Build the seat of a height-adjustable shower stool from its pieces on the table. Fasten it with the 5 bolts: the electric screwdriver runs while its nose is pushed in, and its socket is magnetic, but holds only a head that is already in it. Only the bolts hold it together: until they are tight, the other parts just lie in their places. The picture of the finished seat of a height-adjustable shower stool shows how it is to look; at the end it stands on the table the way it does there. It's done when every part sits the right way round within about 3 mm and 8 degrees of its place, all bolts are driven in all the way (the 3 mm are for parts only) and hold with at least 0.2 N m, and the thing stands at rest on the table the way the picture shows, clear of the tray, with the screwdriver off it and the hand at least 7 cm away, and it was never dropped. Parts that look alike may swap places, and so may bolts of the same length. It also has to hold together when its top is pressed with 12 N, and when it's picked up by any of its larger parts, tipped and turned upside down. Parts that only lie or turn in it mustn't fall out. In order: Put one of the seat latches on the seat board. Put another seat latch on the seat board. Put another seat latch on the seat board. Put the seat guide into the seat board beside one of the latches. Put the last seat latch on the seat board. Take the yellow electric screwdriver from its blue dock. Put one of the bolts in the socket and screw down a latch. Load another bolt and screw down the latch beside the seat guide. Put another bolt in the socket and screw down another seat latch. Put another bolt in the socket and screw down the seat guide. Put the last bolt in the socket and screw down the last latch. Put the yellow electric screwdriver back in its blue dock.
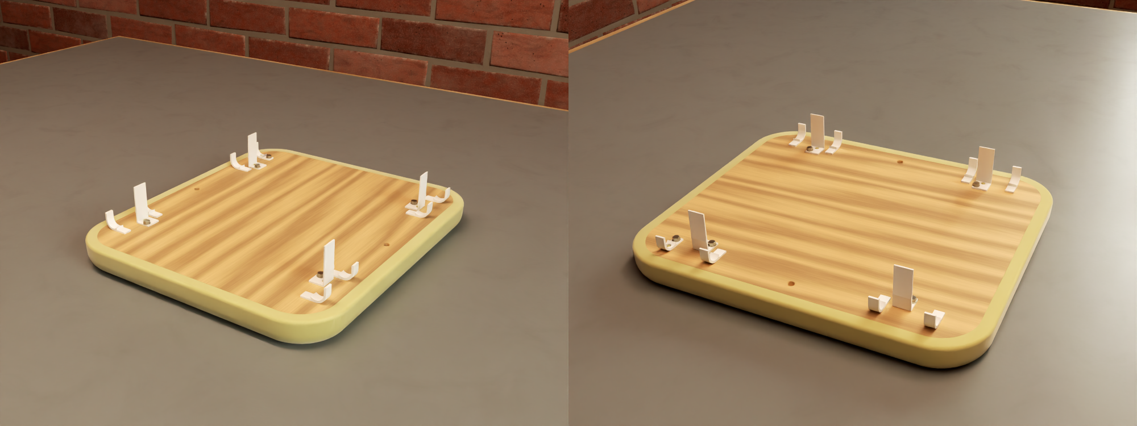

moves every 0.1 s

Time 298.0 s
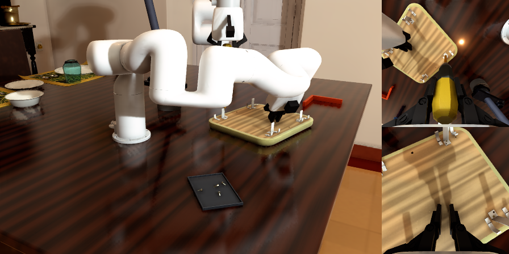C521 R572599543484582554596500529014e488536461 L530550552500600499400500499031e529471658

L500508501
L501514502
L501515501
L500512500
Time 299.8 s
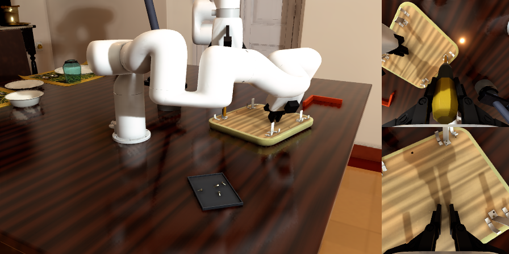C521 R572599543484582554596500529014e488536461 L530558553500600499401500510031e529471657

L500501499500520500500
L500501499500520500500
L500500501500518500500
L499500501500505500500
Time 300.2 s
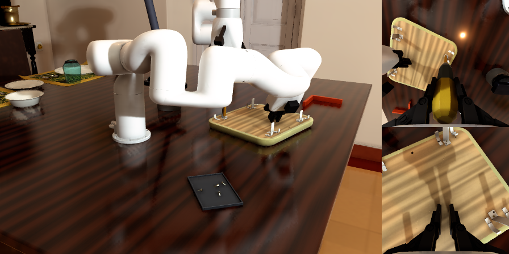C521 R572599543484582554596500529014e488536461 L530558553500600499408500538031e529471657

L499500500500489500500
L499500500500482500500
L500499500500480500500
L501500500500480501500
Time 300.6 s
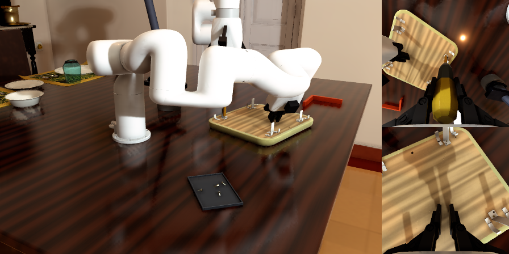C521 R572599543484582554596500529014e488536461 L530558553501600499402501518031e529471657

L501499500500480501500
L500500500499480500500
L499500500499480500500
L500500499500481500500
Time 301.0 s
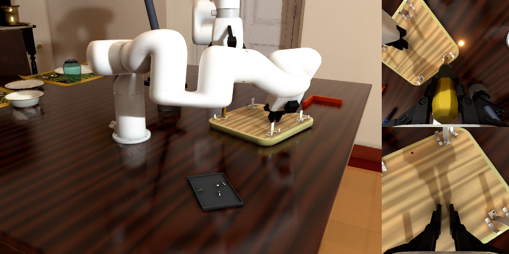C521 R572599543484582554596500529014e488536461 L530558553500600499401500488031e529471657

L501499500500481500500
L500498500500480500500
L500499500500481500500
L500500500500495500500
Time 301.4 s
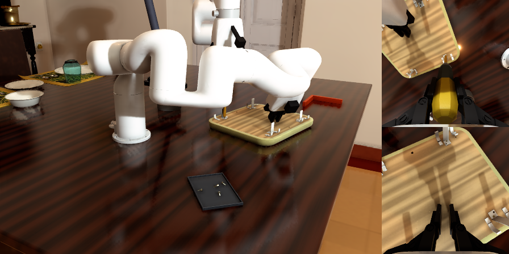C521 R572599543484582554596500529014e488536461 L530558553500600499408500461031e529471656

L500500499500510500500
L500500500500518500500
L500500500500520500500
L500501501500520500500
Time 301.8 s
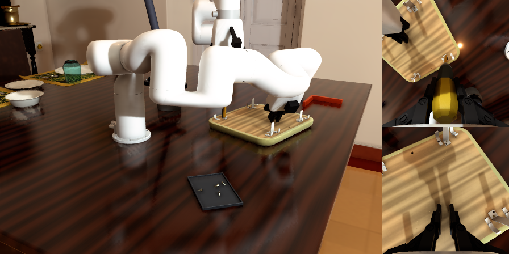C521 R572599543484582554596500529014e488536461 L530559553500600499402500481031e529471656

L499501500500520500500
L499501500500520500500
L500500500500518500500
L501500500500505500500
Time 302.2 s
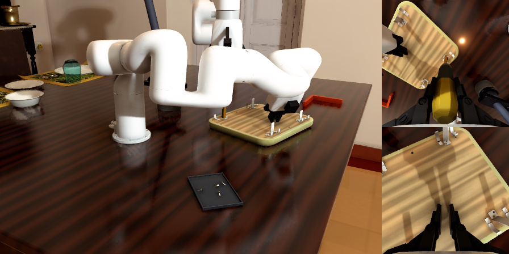C521 R572599543484582554596500529014e488536461 L530559553500600499400500510031e529471656

L500501500500491500500
L500501500500489500500
hold
hold
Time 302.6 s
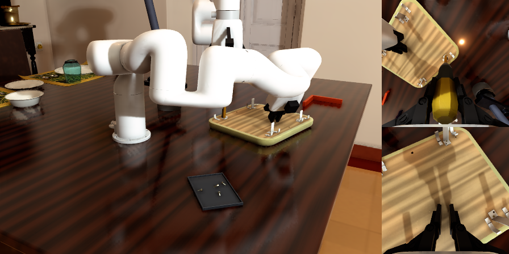C521 R572599543484582554596500529014e488536461 L530559553500600499400500500031e529471656

hold
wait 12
R500502500
R500503500 L500503500
R500504500 L500504500
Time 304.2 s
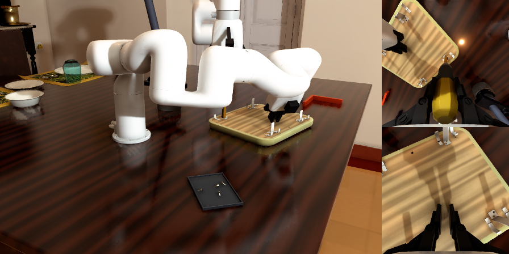C521 R572599543484582554596500529014e488536461 L530560553500600499400500500031e529471656

L500505500
hold
L500505500
hold
